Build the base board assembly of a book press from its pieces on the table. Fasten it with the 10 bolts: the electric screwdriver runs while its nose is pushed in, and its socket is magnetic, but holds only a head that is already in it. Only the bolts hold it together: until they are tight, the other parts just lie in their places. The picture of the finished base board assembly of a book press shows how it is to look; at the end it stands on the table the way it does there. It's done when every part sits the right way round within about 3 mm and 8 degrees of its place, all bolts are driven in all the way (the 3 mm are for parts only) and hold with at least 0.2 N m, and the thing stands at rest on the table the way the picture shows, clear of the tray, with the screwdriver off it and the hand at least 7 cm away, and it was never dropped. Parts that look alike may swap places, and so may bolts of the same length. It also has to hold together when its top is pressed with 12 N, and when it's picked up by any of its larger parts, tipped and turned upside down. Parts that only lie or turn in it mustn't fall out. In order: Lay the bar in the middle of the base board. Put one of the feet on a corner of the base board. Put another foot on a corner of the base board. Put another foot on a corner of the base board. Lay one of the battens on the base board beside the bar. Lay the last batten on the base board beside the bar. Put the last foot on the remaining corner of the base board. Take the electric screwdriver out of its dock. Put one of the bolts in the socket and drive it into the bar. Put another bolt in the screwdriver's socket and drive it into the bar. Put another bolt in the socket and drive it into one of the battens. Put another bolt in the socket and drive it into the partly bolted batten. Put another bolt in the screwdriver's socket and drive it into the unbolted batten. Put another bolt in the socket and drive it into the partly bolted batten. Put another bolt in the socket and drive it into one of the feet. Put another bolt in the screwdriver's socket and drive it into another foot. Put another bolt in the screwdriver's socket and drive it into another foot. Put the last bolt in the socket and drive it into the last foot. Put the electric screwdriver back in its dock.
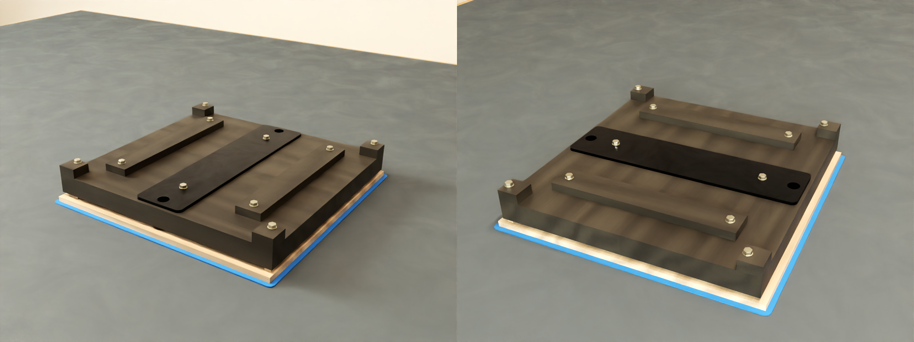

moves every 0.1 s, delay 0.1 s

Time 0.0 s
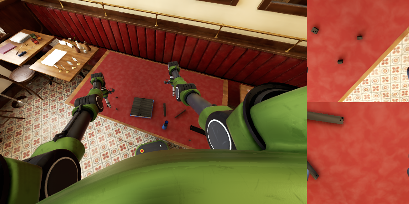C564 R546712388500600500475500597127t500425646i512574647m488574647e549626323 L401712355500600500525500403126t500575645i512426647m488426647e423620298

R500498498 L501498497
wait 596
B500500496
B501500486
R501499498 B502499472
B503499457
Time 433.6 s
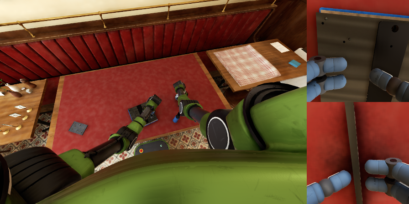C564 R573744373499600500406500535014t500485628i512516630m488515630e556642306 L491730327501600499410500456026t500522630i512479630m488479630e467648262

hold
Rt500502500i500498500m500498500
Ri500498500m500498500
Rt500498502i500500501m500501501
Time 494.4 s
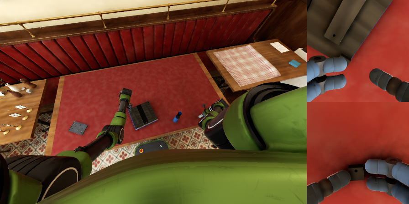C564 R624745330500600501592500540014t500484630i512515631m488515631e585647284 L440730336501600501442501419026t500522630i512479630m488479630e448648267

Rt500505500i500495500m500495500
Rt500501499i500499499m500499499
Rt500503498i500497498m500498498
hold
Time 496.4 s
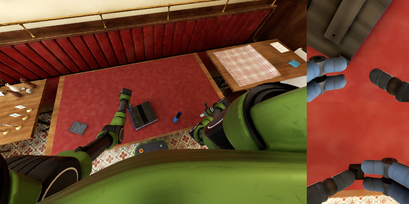C564 R624730330512598514591483539008t500488629i512513631m488513631e571654271 L440730336501600501442501419026t500522630i512479630m488479630e449648268

hold
hold
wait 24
R493495503
R484490508
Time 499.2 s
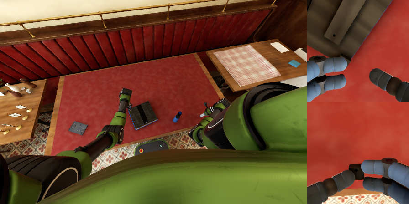C564 R623729330513598515590483539008t500488629i512513631m488513631e571654270 L440730336501600501442501419026t500522630i512479630m488479630e448648268

R469488517499500500500
R456489524499499501500
R446491529498499502500
R441493531498499503500
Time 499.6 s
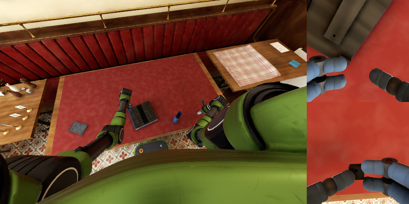C564 R614727335512598514590483539008t500488629i512513631m488513631e568654270 L440730336501600501442501419026t500522630i512479630m488479630e448648268

R439494529498499503500
R437496525498499503500i500494498
R434496520498499502500
R433497515498500502500
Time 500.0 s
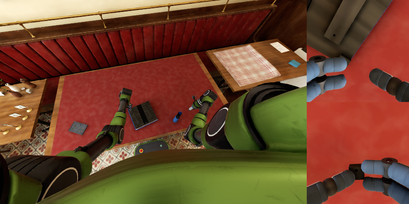C564 R593725344510599511590487541008t500488629i512513631m488513631e563655270 L440730336501600501442501419026t500522630i512479630m488479630e449648267

R431498509498500502500i500494497m500493496
R431499505498499503500
R430500500
R430501497499499503500
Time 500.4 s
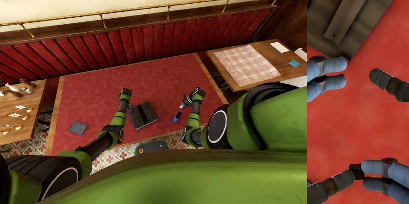C564 R572725347508599508590489542008t500488629i512513631m488513631e559656267 L440730336501600501442501419026t500522630i512479630m488479630e449648267

R430502492498499503500
R430502489
R432503484498499503500
R433504480
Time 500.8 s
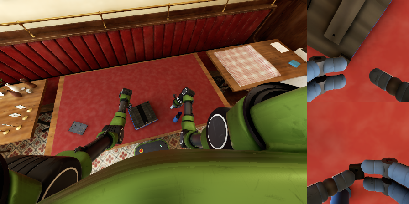C564 R553726344506600506590491542008t500488629i512513631m488513631e556656264 L440730336501600501442501419026t500522630i512479630m488479630e449648267

R436505476498500503500
R438505472498500503500
R441505466498500503500
R443506461498499504500
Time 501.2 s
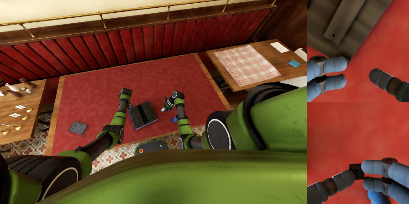C564 R531727336504600504590495543008t500488629i512513631m488513631e555656256 L440730336501600501442501419026t500522630i512479630m488479630e449648268

R446508457498499503500
R449510457498499503500
R459514464
R470516474499500502500
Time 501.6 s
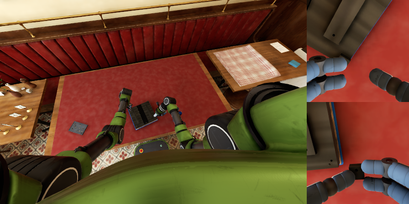C564 R515730323502600502590497544008t500488629i512513631m488513631e557656250 L440730336501600501442501419026t500522630i512479630m488479630e449648268

R483515485499500502500
hold
hold
hold
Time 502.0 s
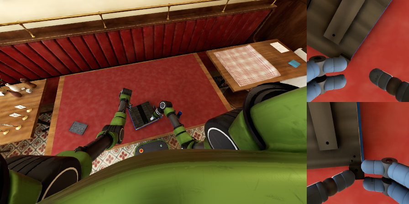C564 R511734319501600501590499544008t500488629i512513631m488513631e558656249 L440730336501600501442501419026t500522630i512479630m488479630e449648268

hold
hold
hold
hold
R500499499
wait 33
R499501500500500501500i500493496m500494497
R497504504500500504500
R496507506500500506500
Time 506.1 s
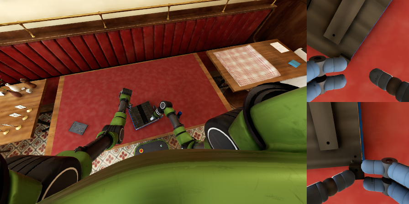C564 R511734319500600501590500544008t500488629i512513631m488513631e558656249 L440730336501600501442501419026t500522630i512479630m488479630e449648268

R497507506
R498506503
hold
R500503499
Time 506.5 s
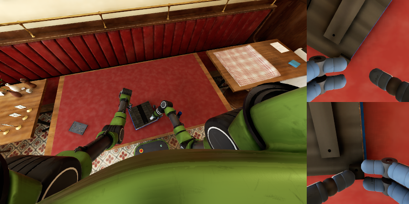C564 R510736321495600500590504544008t500488629i512513631m488513631e557656251 L440730336501600501442501419026t500522630i512479630m488479630e449648268

R500502499
R500502499
hold
hold
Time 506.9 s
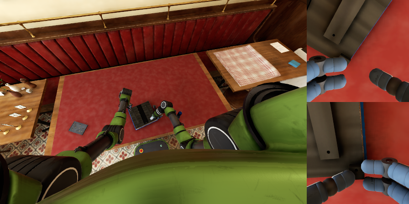C564 R510737321495600501590504544008t500488629i512513631m488513631e557656251 L440730336501600501442501419026t500522630i512479630m488479630e449648268

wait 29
R500499499t500504498i500496498m500496498
Rt500501500i500499500m500499500
Rt500499500i500501500m500501500
R500499499t500497500i500503500m500503500
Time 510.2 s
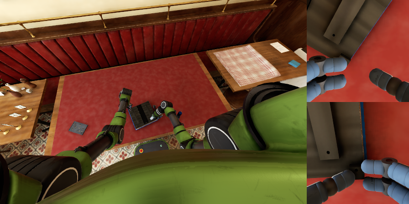C564 R510737321495600501590504544008t500488629i512513631m488513631e557656251 L440730336501600501442501419026t500522630i512479630m488479630e449648268

Rt500495500i500505500m500505500
Rt500494500i500506500m500506500
Rt500495500
hold
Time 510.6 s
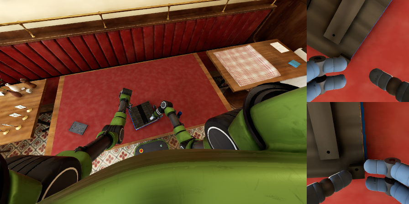C564 R510737321495600501590504544018t500483629i512517631m488518631e557656251 L440730336501600501442501419026t500522630i512479630m488479630e449648268

hold
hold
hold
R500499499
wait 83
R503497501500501500500
R512491505500503500500
R524486512500507500500
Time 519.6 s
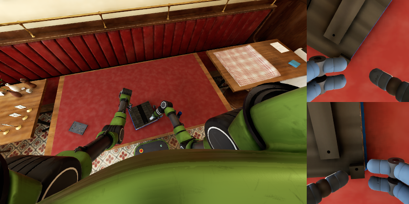C564 R510737321495600501590504544022t500480629i512519631m488519631e557656251 L440730336501600501442501419026t500522630i512479630m488479630e449648268

R539484519500511500500
R550484524499514499500
R557485528499515499500
R560486529499516499500
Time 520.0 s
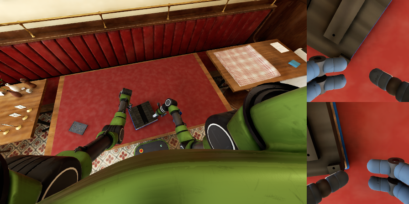C564 R519733326494600501593505535022t500480629i512519631m488519631e557656250 L440730336501600501442501419026t500522630i512479630m488479630e449648268

R562487529500516499500
R562486528500517498500
R563486526500517498500
R563485524500517498500
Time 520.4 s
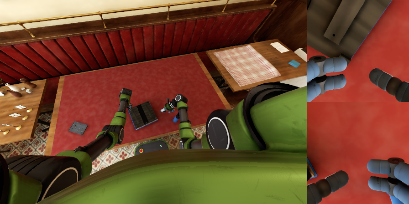C564 R538729336495600501598505519022t500480629i512519631m488519631e555656254 L440730336501600501442501419026t500522630i512479630m488479630e449648268

R565485522500517498500
R565485520500517498500
R566485519499517499500
R566484517499517499500
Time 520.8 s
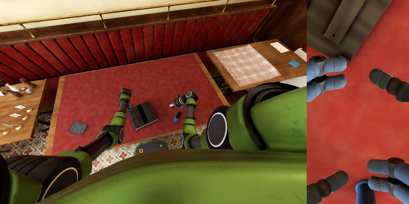C564 R560724344496600501600504498022t500480629i512519631m488519631e557656261 L440730336501600501442501419026t500522630i512479630m488479630e449648268

R567484516499517499500
R567484515500517498500
R566484513500517498500
R566483512500516498500
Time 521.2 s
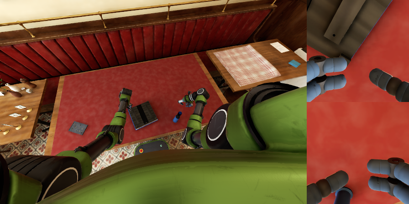C564 R577720349497600501598503483022t500480629i512519631m488519631e560656267 L440730336501600501442501419026t500522630i512479630m488479630e449648267

R566483511499516498500
R566484510499516499500
R566484508499517499500
R567483505500517499500
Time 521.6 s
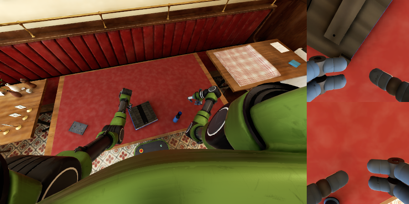C564 R600714354498600501593502464022t500480629i512519631m488519631e570653277 L440730336501600501442501419026t500522630i512479630m488479630e449648267

R567482502500517498500
R567482499500517498500
R566481495499517498500
R566481492499517499500
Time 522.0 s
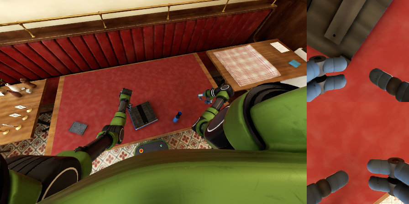C564 R621710355499600501585501447022t500480629i512519631m488519631e580649282 L440730336501600501442501419026t500522630i512479630m488479630e448648267

R565481489500517499500
R562482488500515499500
R552485488500513499500
R539488490500510499500
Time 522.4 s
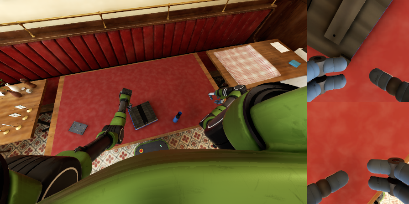C564 R641704353500600500575500433022t500480629i512519631m488519631e590645285 L440730336501600501442501419026t500522630i512479630m488479630e448648267

R523492494
hold
R504497498
hold
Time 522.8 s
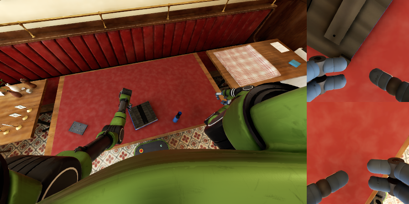C564 R649702352500600500570500428022t500480629i512519631m488519631e593643285 L439730336501600501442501419026t500522630i512479630m488479630e448648267

hold
hold
R499499499
B500504500
B500513500
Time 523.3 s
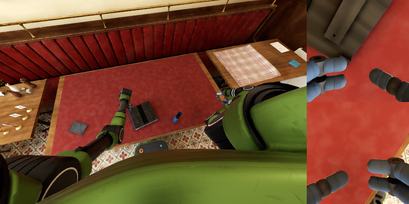C564 R649702351500600500570500428022t500480629i512519631m488519631e592643285 L439730336501600501442501419026t500522630i512479630m488479630e448648267

B500526500
B500538500
R494495498500500499500 B500548500
B500556500
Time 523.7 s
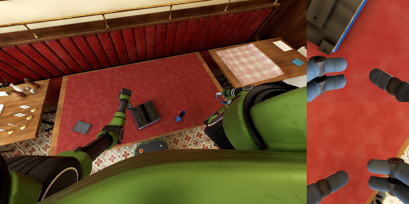C564 R647703351500600500570500428022t500480629i512519631m488519631e592643285 L438730336501600501442501419026t500522630i512479630m488479630e448648267

B500562500
R501500499 B500567500
B500570500
B500570500
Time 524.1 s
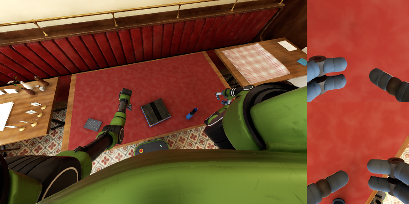C564 R649702351501600500570500428022t500480629i512519631m488519631e596643286 L439730336501600501442501419026t500522630i512479630m488479630e451648268

B500569500
B500565500
B500560500
B500552500
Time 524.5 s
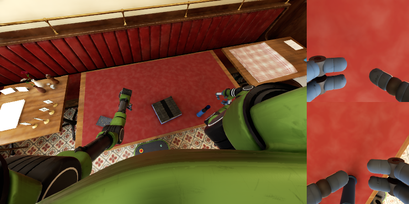C564 R650702352501600500570499428022t500480629i512519631m488519631e594643286 L440730336501600501442501419026t500522630i512479630m488479630e450648268

B500543500
B500532500
B500520500
hold
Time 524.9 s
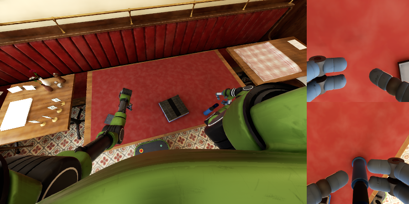C564 R650701352501600500570499428022t500480629i512519631m488519631e596643286 L441730336501600501442501419026t500522630i512479630m488479630e451648268

hold
hold
hold
hold
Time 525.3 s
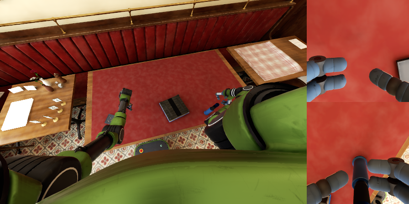C564 R649703351501600500570500428022t500480629i512519631m488519631e592643285 L439730336501600501442501419026t500522630i512479630m488479630e447648267

hold
hold
hold
hold
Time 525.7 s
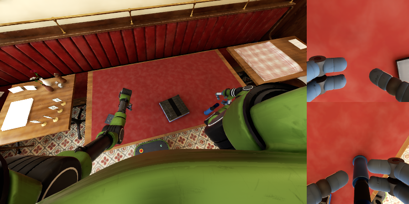C564 R649702351501600500570499428022t500480629i512519631m488519631e593643285 L440730336501600501442501419026t500522630i512479630m488479630e449648268

hold
hold
hold
hold
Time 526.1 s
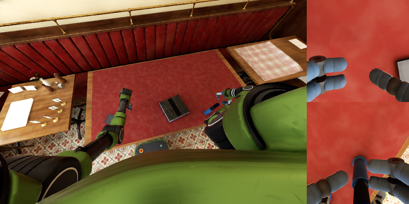C564 R649702351501600500570500428022t500480629i512519631m488519631e593643285 L439730336501600501442501419026t500522630i512479630m488479630e448648267

hold
hold
hold
hold
hold
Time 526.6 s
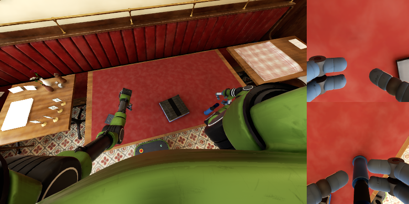C564 R649702351501600500570500428022t500480629i512519631m488519631e593643285 L440730336501600501442501419026t500522630i512479630m488479630e448648267

hold
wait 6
R499501499t500493501i500506500m500506500
R499506499t500486501i500513500m500513500
R499511500i500512499
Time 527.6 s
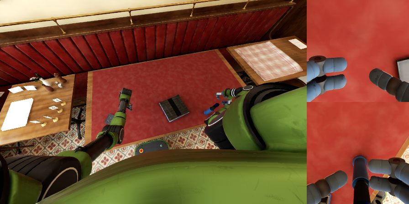C564 R649703351501600500570500428032t500475630i512524631m488524631e593643285 L440730336501600501442501419026t500522630i512479630m488479630e448648267

R499513500t500492500
R499512500
hold
hold
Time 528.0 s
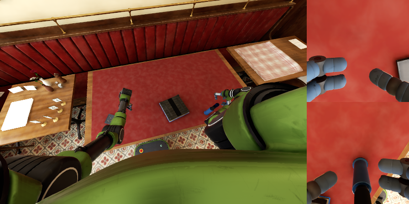C564 R649707352501600500570500428048t500467630i512532630m488532631e593643286 L440730336501600501442501419026t500522630i512479630m488479630e448648267

hold
hold
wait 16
R493502493
R486506487
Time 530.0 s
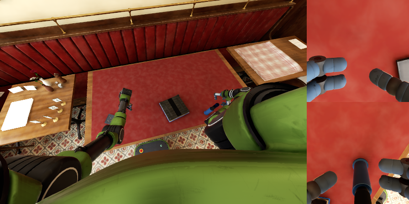C564 R649707352501600500570500428049t500467630i512532630m488532631e593643285 L440730336501600501442501419026t500522630i512479630m488479630e448648267

R478511479
R473513474
R473512473
R475510476
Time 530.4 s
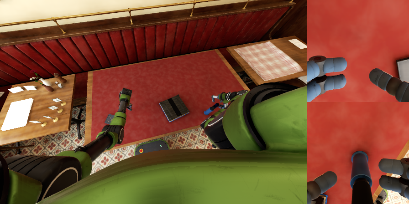C564 R643711346501600500570500428049t500467630i512532630m488532631e588647281 L440730336501600501442501419026t500522630i512479630m488479630e448648267

R480508481
R484508485499500500500
R489508489
R493507493
